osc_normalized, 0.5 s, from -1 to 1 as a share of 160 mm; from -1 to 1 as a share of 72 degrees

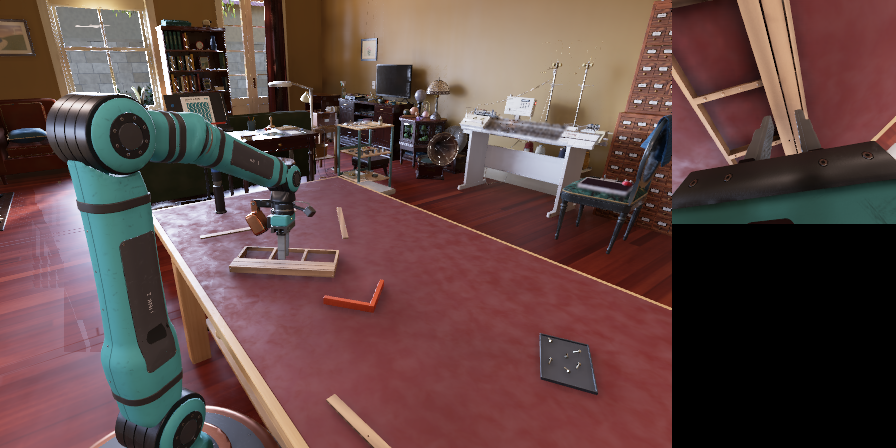R 543 -25 52, -19 -6 -98, -94 -28 20, 31. Base. Camera -353 -579 578, 85 36 -38, 39 -92 0

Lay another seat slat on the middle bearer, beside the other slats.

[-0.366, -0.377, 0.100, 0.008, -0.021, -0.086, 0.36, 0.000, 0.000, 0.000]
